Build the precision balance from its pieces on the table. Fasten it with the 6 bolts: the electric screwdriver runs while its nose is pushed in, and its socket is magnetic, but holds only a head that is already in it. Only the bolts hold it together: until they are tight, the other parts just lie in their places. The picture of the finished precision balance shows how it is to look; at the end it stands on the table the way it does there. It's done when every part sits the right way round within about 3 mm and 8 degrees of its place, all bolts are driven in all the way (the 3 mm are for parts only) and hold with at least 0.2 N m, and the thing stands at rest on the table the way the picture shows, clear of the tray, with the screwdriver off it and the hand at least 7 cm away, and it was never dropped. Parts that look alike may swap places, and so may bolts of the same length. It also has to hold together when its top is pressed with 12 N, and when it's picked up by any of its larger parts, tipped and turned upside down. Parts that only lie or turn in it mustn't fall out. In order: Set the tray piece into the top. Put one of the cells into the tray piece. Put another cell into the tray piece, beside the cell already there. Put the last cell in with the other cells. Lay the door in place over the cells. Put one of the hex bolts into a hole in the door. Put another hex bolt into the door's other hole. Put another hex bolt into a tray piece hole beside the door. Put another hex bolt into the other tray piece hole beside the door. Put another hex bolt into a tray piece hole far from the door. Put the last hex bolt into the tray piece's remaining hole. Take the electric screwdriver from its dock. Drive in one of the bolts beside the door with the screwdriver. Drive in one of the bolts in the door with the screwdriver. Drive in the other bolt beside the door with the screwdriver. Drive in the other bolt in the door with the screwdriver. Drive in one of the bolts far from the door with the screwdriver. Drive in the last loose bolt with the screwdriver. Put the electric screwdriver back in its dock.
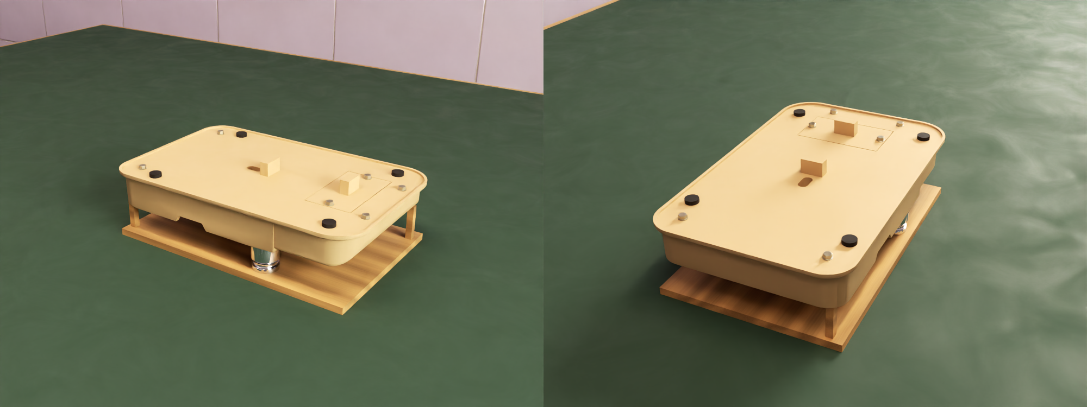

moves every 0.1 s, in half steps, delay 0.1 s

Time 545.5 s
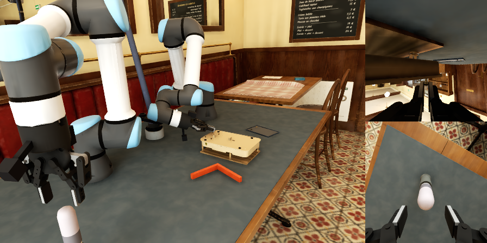C518 R438567351499600501402499519061 L528601526593536504496499600006

L498502501
L498502501
L500504500500500497500
L500506500499500493500
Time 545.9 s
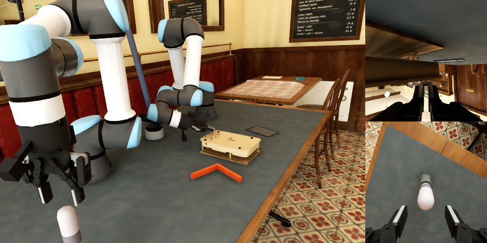C518 R438567351499600501402499519061 L528602526593536504496500600006

L499504498499500493500
L499502498499500493500
L500502500
L500502500500500497500
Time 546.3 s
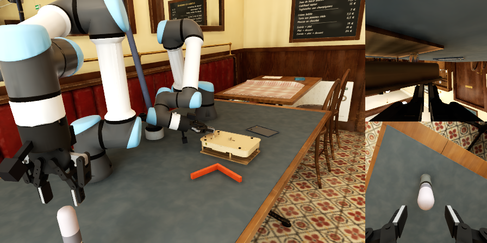C518 R438567351499600501402499519061 L528603526595531504496500600006

hold
hold
hold
hold
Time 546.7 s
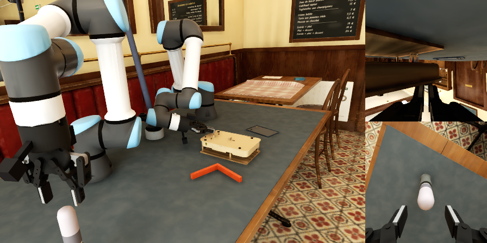C518 R438567351499600501402499519061 L528603526595530504495500600006

hold
hold
hold
hold
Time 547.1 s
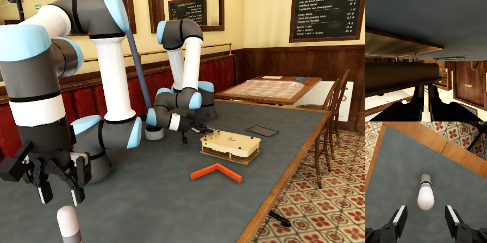C518 R438567351499600501402499519061 L528603526595530504495500600006

hold
hold
hold
hold
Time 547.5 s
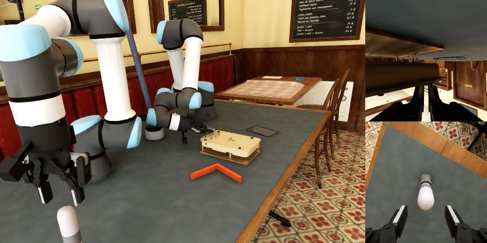C518 R438567351499600501402499519061 L528603526595530504495500600006

hold
hold
hold
hold
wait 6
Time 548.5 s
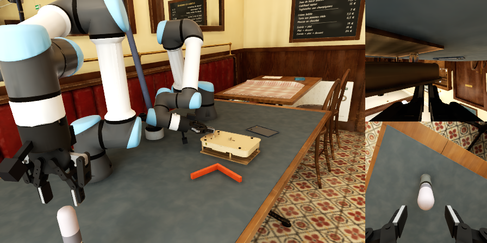C518 R438567351499600501402499519061 L528603526595530504495500600006

hold
hold
hold
hold
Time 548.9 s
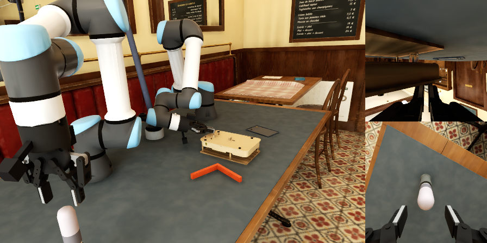C518 R438567351499600501402499519061 L528603526595530504495500600006

hold
hold
hold
hold
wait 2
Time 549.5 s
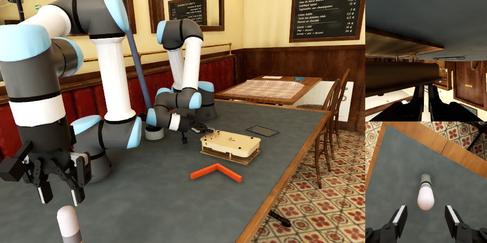C518 R438567351499600501402499519061 L528603526595530504495500600006

hold
hold
hold
hold
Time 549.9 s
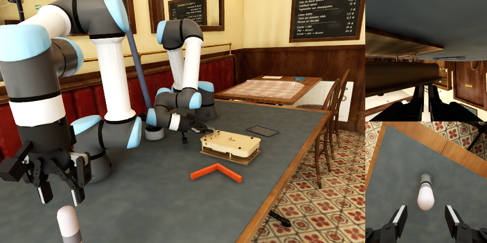C518 R438567351499600501402499519061 L528603526595530504495500600006

hold
hold
hold
hold
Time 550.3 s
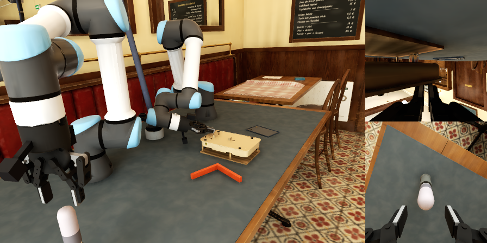C518 R438567351499600501402499519061 L528603526595530504495500600006

hold
hold
hold
hold
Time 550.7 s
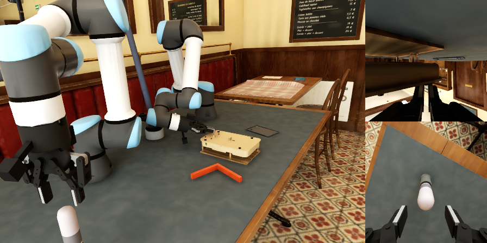C518 R438567351499600501402499519061 L528603526595530504495500600006

hold
hold
hold
hold
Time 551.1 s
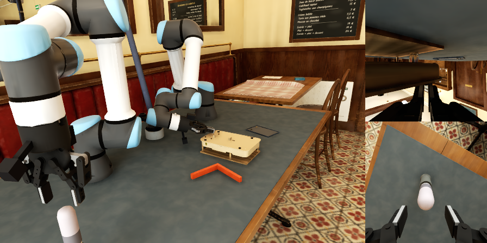C518 R438567351499600501402499519061 L528603526595530504495500600006

hold
hold
hold
hold
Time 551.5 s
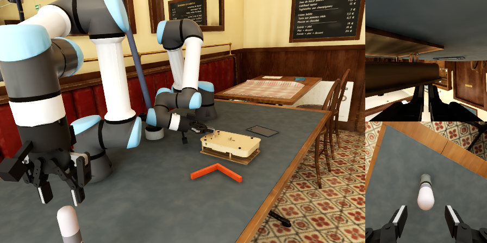C518 R438567351499600501402499519061 L528603526595530504495500600006

hold
hold
hold
hold
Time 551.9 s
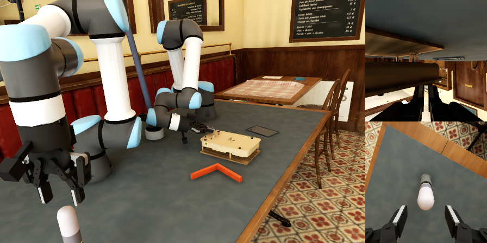C518 R438567351499600501402499519061 L528603526595530504495500600006

hold
hold
hold
hold
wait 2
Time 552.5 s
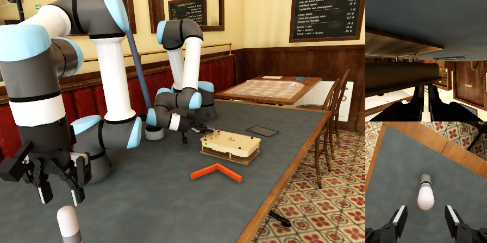C518 R438567351499600501402499519061 L528603526595530504495500600006

hold
hold
hold
hold
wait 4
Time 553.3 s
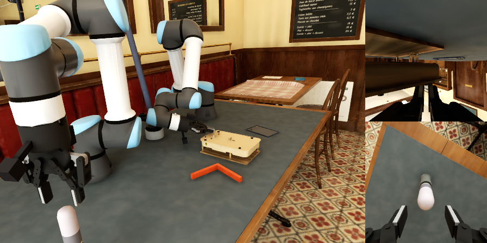C518 R438567351499600501402499519061 L528603526595530504495500600006

hold
hold
hold
hold
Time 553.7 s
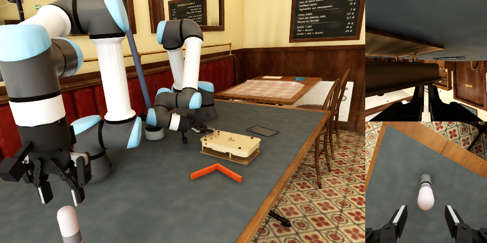C518 R438567351499600501402499519061 L528603526595530504495500600006

hold
L500500500500500500514
L500500500500500500505
hold
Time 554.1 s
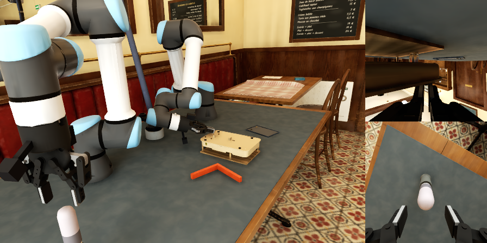C518 R438567351499600501402499519061 L528603526595530504495500600014

hold
hold
L500496500
L500488500500500500511
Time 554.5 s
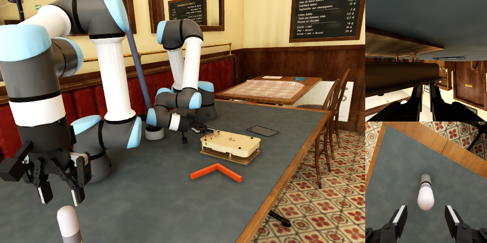C518 R438567351499600501402499519061 L528603526595530504495500600011

L502478503500498503500
L511468507499496506500
L527474519498490517500
L550490535498482530500
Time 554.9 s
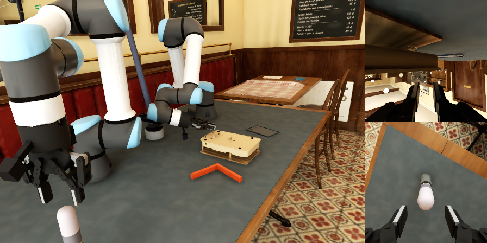C518 R438567351499600501402499519061 L529598527594534506493500600022

L563504545495476536500
L568512549491472540500
L573516552489472541500
L576516552487472543500
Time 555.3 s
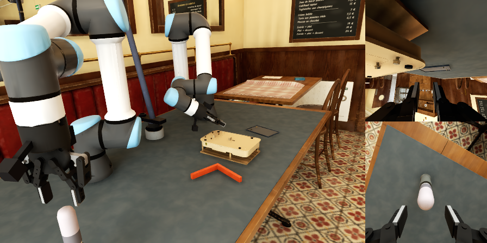C518 R438567351500600501402499519061 L544599538578559520474500597022

L572516551485472542500
L572516548483472541500
L571516546482472539500
L570514547479472539500
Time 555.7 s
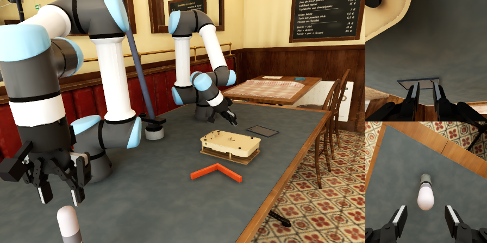C518 R438567351500600501402499519061 L560603549550583526454500589022

L569512547475472537500
L572514551474472535500
L570516552474472532500
L569516550473472531500
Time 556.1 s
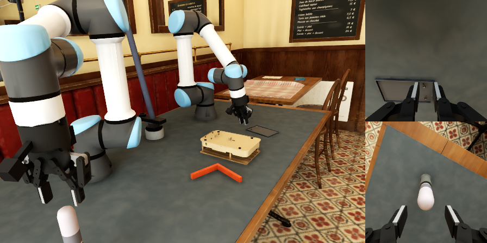C518 R438567351500600501402499519061 L576606560520597516436500577022

L560516542474476525500
L545518529481482517500
L529518515489490509500
L513518507497496502500
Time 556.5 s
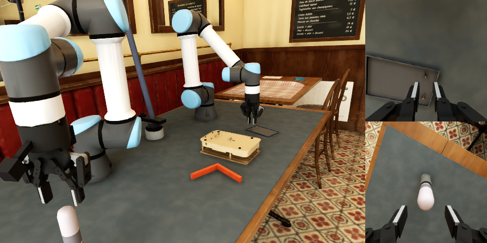C518 R438567351500600501402499519061 L587610567501600501425500566022

L502514503
hold
L500500500500500500500
hold
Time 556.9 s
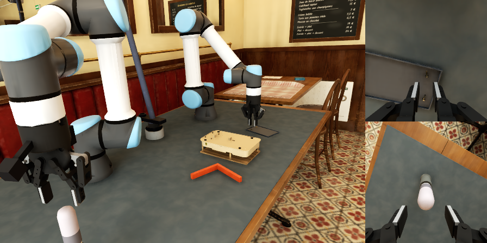C518 R438567351499600501402499519061 L588612568500600500424500565022

L500500500
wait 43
L500502500500500500488
L496506498500496500500
L493514498502490499500
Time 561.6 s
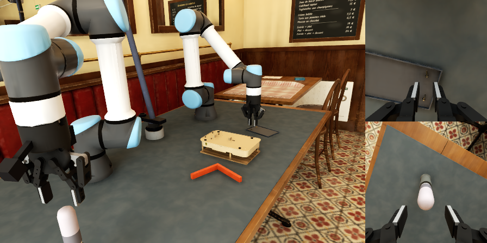C518 R438567351499600501402499519061 L588612568500600500424500565022

L493518498502490499500
L496520498500494500500
L499518498500496500500
L500516500
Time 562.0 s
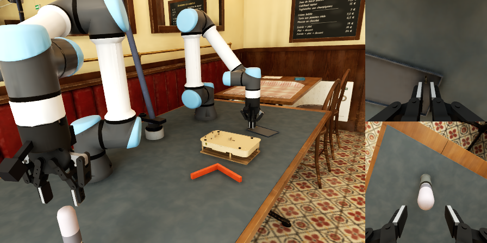C518 R438567351499600501402499519061 L587616568500600501420500560010

hold
L500504500500500500490
hold
hold
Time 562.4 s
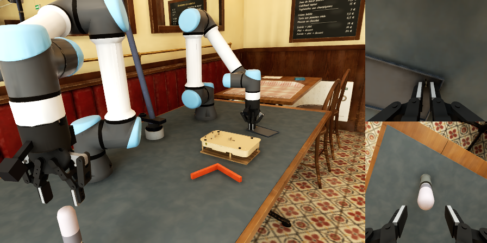C518 R438567351499600501402499519061 L587618567500600501420500560010

hold
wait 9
L500502500
L502502496
L502502493500500500514
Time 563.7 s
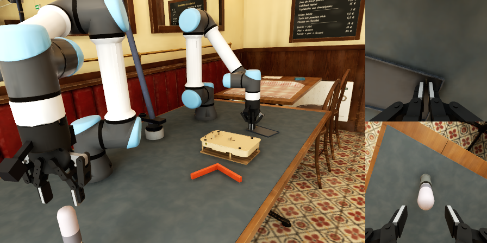C518 R438567351499600501402499519061 L587618567500600501420500560006

L502502496500500500508
hold
hold
hold
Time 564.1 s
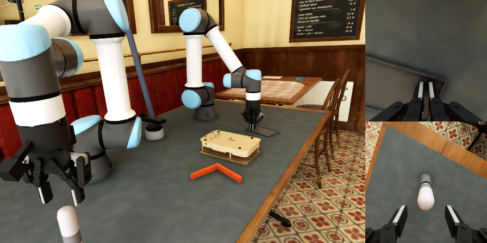C518 R438567351499600501402499519061 L587618567500600501420500560006

hold
L502500499
L502496499
L500488500500500500508
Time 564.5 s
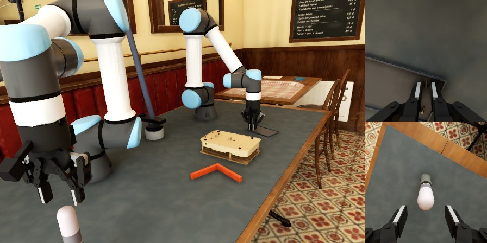C518 R438567351499600501402499519061 L588618567500600501420500560014

L501478502
L502472503
L505478504
L502486503
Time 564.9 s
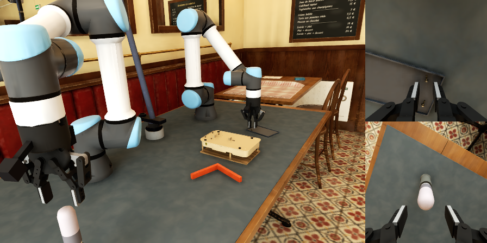C518 R438567351499600501402499519061 L588614567500600501420500560022

L500494503
hold
hold
hold
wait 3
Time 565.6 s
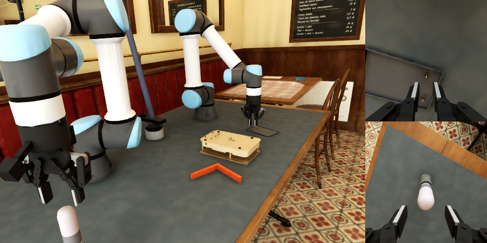C518 R438567351499600501402499519061 L588612567500600501420500560022

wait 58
L500500500500500500488
L500504500
L499512498
L499518498
L500520500
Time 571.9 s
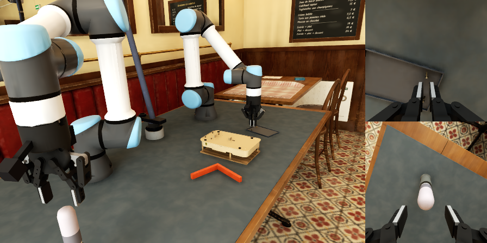C518 R438567351499600501402499519061 L588613567500600501420500560010

L500520500497500500500
L500516500
L500512500500500500500
L500506500500500500490
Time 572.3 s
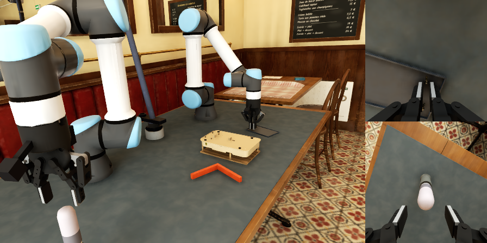C518 R438567351499600501402499519061 L588617567500600500420500560010

L500502500
hold
hold
hold
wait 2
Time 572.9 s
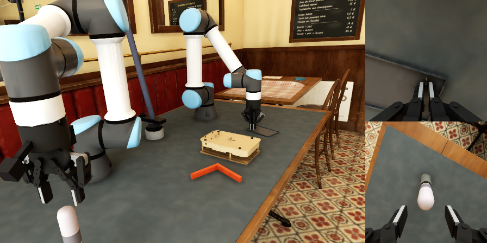C518 R438567351499600501402499519061 L588618567500600499420501560006

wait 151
L498496501
L498488501
L499474496503496498500
L499462486508492497500
L496460465515482491500
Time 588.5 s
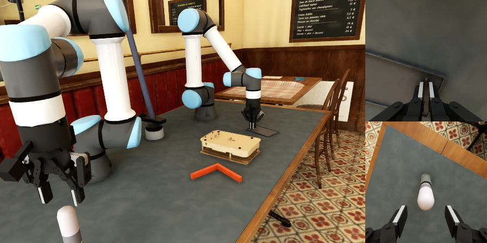C518 R438567351499600501402499519061 L588615567501600500419501559006

L490468442526468485500
L485474425535458483500
L484478421539456485500
L486480420540456489500
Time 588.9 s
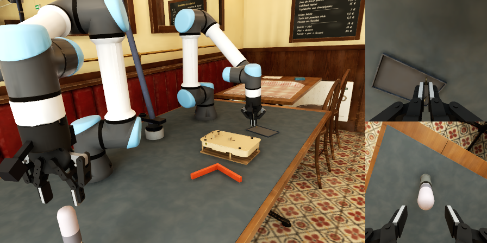C518 R438567351499600501402499519061 L586608555509598520408500540006

L485478418539454492500
L482476418542454495500
L480478419543454500500
L480480419544452504500
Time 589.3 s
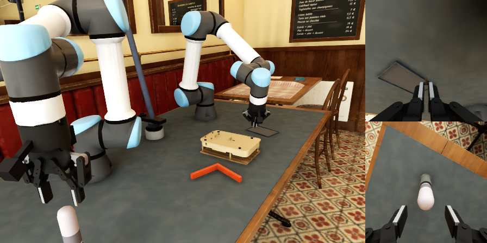C518 R438567351499600501402499519061 L582602538505586550400501507006

L482480418543452507500
L482480415543452513500
L482478418542452515500
L482478418543450520500
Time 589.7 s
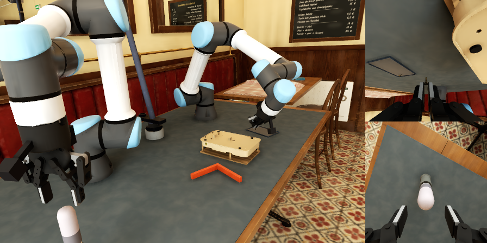C518 R438567351499600501402499519061 L578597519481568571403501474006

L482480418540450522500
L486496433533460523500
L492514453522472518500
L499526476511482511500
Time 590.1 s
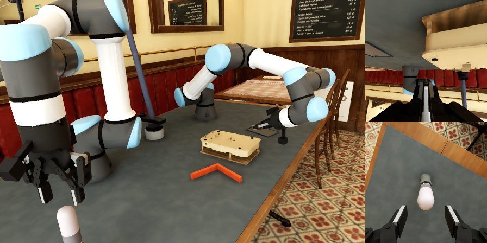C518 R438567351499600501402499519061 L574593502451543576417501445006

L503524490505490506500
L503516500
L501508502
hold
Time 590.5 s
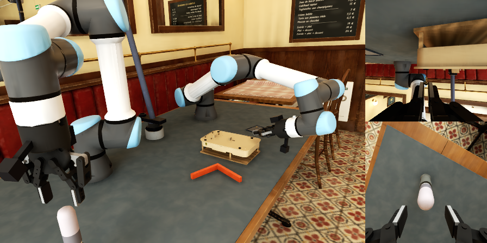C518 R438567351499600501402499519061 L574598499443535574421500438006

L502500499
hold
hold
hold
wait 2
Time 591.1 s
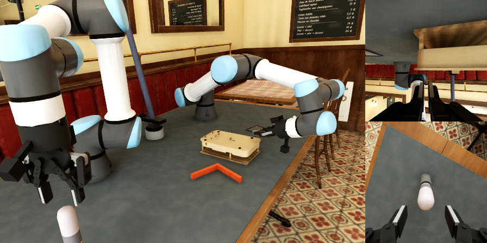C518 R438567351499600501402499519061 L574598499442536573421500438006

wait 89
L500504500
L499508498
L500510497
L500510497
L502510499
